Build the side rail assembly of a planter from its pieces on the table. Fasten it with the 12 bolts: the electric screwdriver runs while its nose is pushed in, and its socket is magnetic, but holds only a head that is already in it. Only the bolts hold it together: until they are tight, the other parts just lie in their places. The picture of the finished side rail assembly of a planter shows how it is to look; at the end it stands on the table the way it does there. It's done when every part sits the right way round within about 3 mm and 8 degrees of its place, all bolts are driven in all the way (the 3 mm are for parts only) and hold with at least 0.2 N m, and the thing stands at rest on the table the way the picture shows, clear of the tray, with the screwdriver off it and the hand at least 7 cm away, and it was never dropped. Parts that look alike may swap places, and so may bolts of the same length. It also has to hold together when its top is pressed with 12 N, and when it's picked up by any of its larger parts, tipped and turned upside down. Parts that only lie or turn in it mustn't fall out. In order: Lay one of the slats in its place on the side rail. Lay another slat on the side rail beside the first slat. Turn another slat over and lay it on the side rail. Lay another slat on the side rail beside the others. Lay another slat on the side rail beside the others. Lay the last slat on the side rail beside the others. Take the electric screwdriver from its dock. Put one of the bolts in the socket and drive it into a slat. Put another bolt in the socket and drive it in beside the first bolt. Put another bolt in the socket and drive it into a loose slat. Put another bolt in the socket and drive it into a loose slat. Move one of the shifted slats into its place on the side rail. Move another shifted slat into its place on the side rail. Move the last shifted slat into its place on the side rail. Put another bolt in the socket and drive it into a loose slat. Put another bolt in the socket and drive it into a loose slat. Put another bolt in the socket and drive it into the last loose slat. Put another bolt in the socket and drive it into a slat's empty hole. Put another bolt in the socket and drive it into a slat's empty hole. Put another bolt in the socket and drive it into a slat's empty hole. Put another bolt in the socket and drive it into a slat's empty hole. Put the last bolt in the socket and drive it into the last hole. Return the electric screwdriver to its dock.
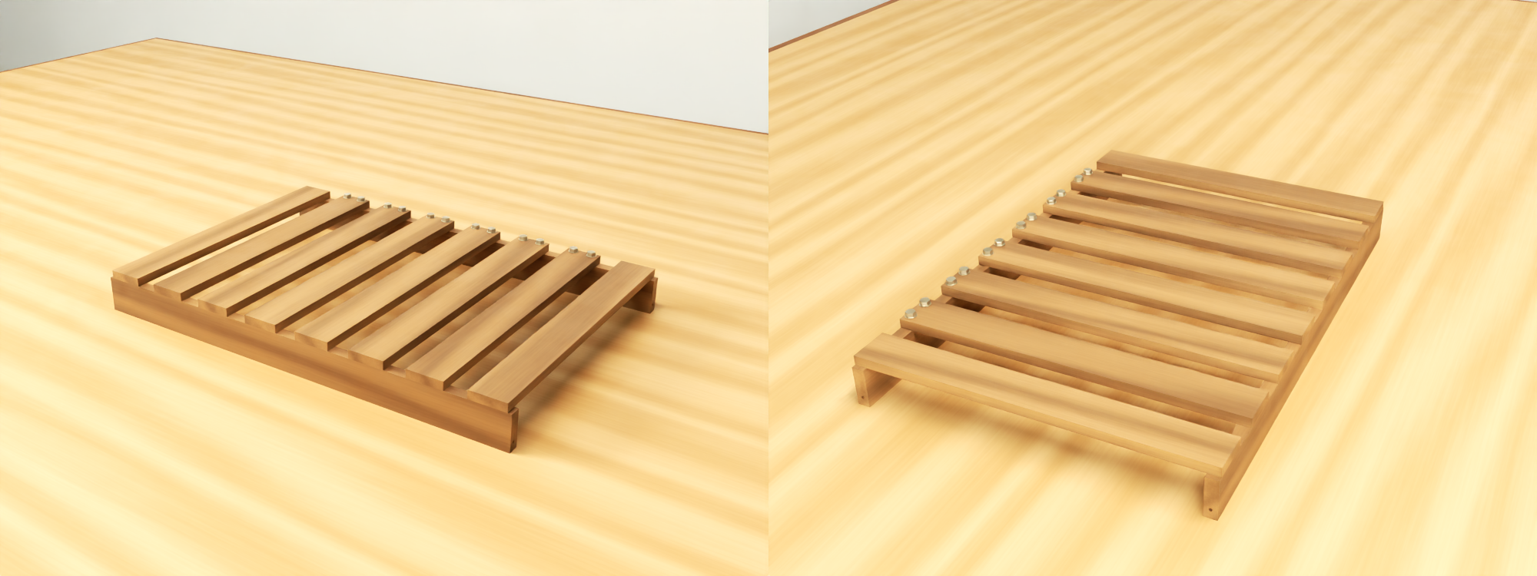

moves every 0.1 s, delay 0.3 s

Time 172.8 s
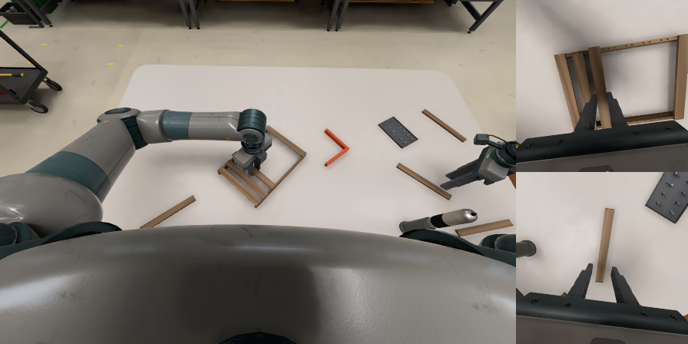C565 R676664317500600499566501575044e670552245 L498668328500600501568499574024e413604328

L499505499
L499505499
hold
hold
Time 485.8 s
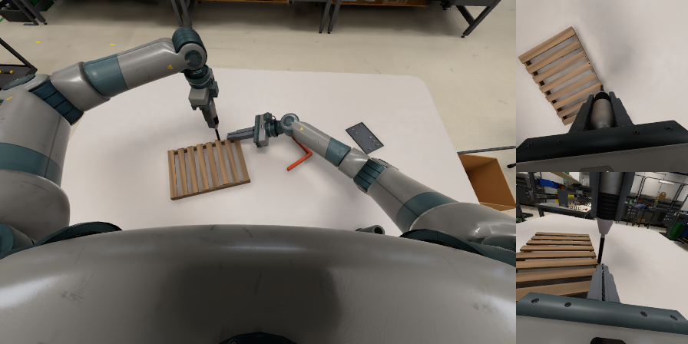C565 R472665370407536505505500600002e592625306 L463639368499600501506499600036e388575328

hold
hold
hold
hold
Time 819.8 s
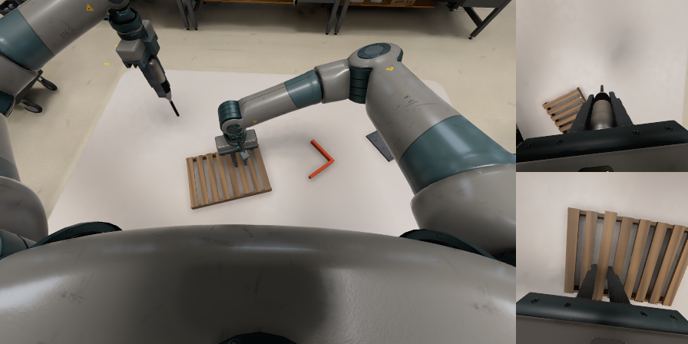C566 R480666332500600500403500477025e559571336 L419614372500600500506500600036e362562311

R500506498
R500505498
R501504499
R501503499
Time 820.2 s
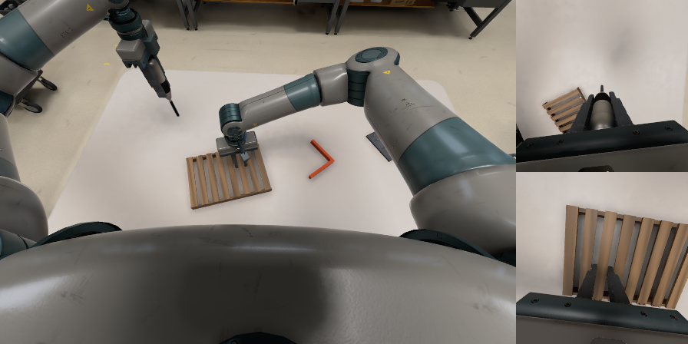C566 R480669332500600500403500477025e559573336 L419614372500600500506500600036e362562311

hold
hold
hold
hold
hold
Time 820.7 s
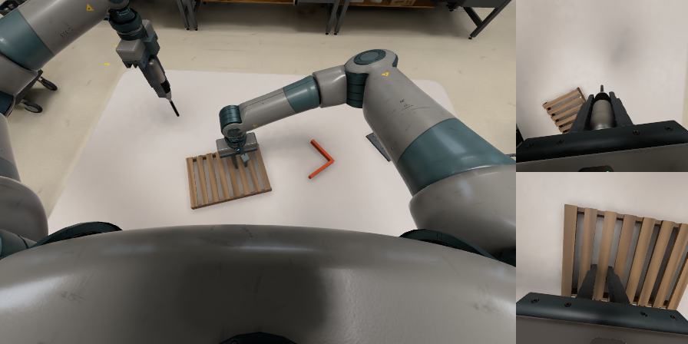C566 R480671332500600500403500477025e559574336 L419614372500600500506500600036e362562312

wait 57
R501501499500500500504
hold
hold
hold
R501499499
R501497499
R501494499
R500492499
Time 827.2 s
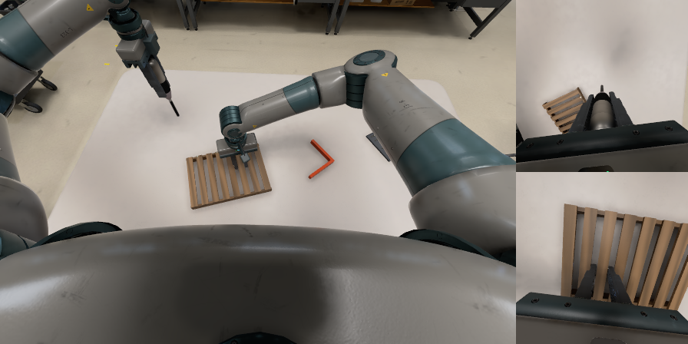C566 R480671332500600500403500477029e558574336 L419614372500600500506500600036e362562312

R501482500
R503465501
R514455503501502500500
R532460504500507500500
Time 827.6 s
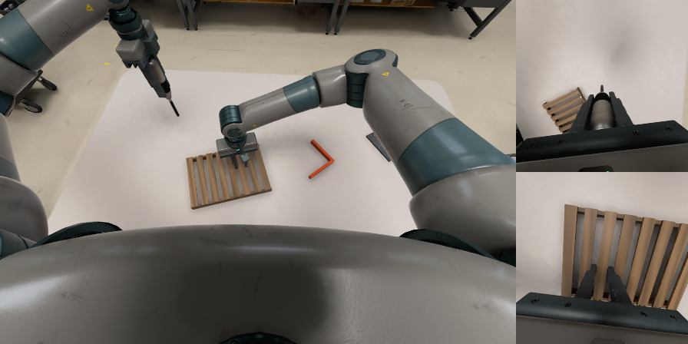C566 R480670332500600500403500477029e559573336 L419614372500600500506500600036e362562311

R550474506500511500500
R563489510500514500500
R568497512500515500482
R570501513500516500500
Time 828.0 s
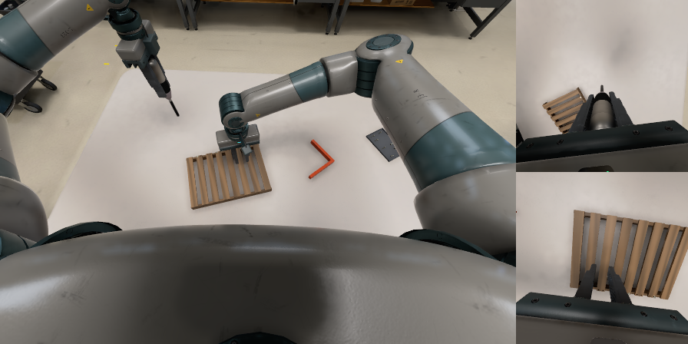C566 R483659333500600501402500479029e563566337 L419614372500600500506500600036e362562311

R571503511500516500500
R572504511500516500500
R572504510500515500500
R571503510500515500500
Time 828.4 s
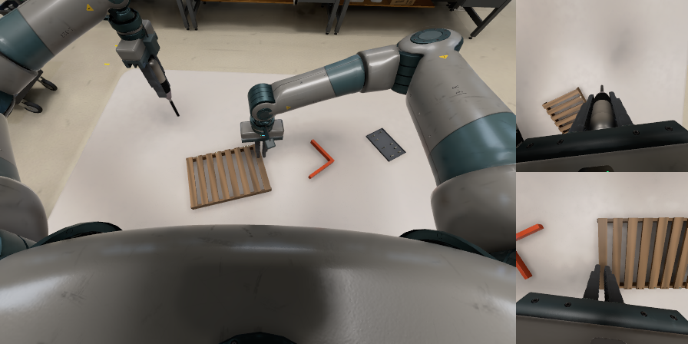C566 R505657337500600501400500496011e588563333 L419614372500600500506500600036e361562311

R569503510500515500500
R568504509500516500500
R568505509500516500500
R569505510500516499500
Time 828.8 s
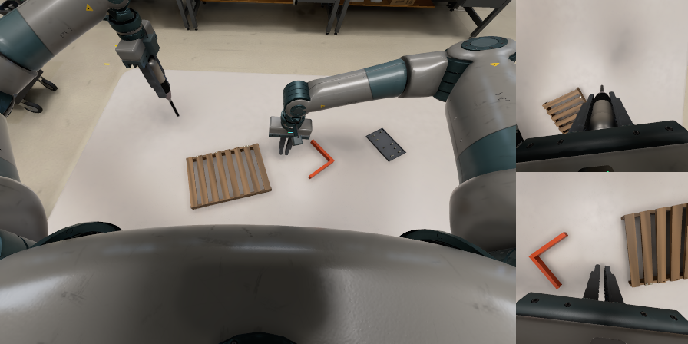C566 R525658340499600501401499511011e604563327 L419614372500600500506500600036e361562311

R570504510500516499500e544493466
R569503510500515500500
R568503511500515500500
R567504511500515500500
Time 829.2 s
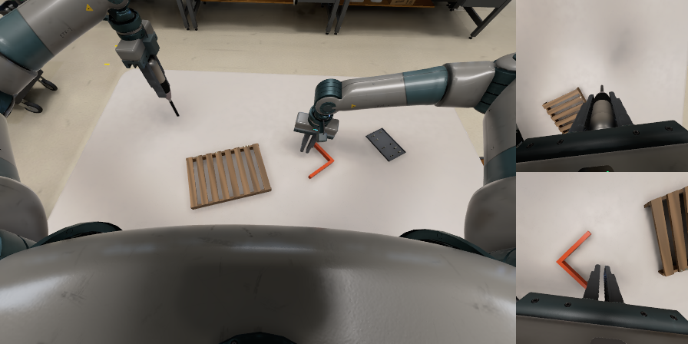C566 R546660343499600501404499528011e621562316 L419614372500600500506500600036e361562311

R567505512500516500500
R568506512500516500500
R569505513500516499500e523496473
R568504512500516499500
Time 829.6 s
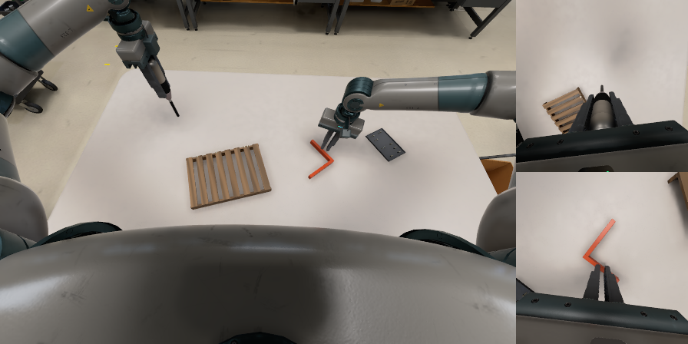C566 R570661347499600501411499545011e636560302 L419614372500600500506500600036e361562311

R568502512500516499500
R568500511500515500500
R568499512501515500500
R567501512501515500500e510497484
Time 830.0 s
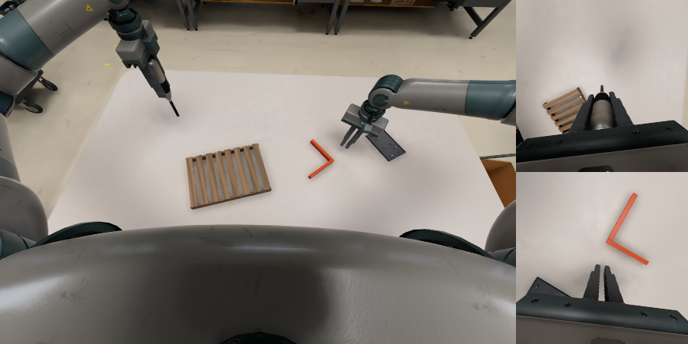C566 R588663350500600500419500559011e641559295 L419614372499600500506500600036e361562312

R567502512500516499500
R568504513500516499500
R569505513500516499500
R570505512501515500500
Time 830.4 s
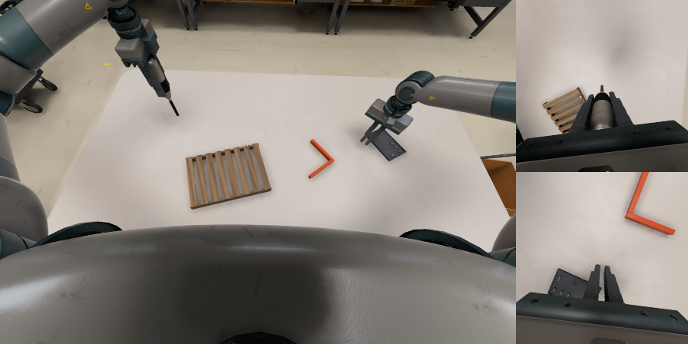C566 R609663354499600500430499571011e647557287 L419613372500600500506500600036e361561312

R567506511501514500500
R559511509501513499500
R544514507501510499500
R526515504500507499500
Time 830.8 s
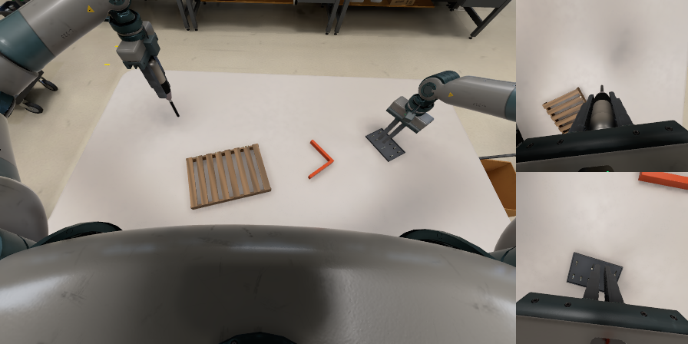C566 R631666358500600500443500582011e648559284 L419615372499600500506500600036e361562311

R512511501
hold
hold
hold
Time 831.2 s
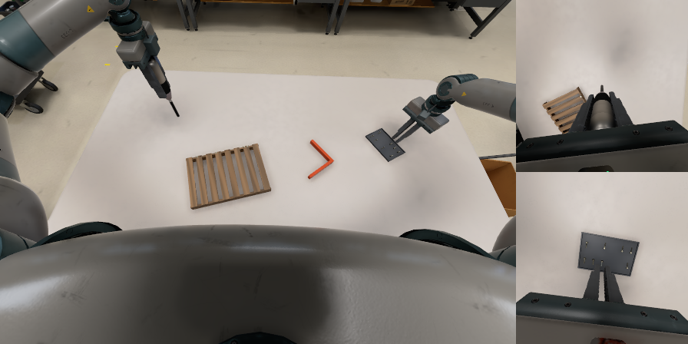C566 R647670361500600500454500589011e647562285 L418615372499600500506500600036e361562312

R499499499
hold
hold
hold
hold
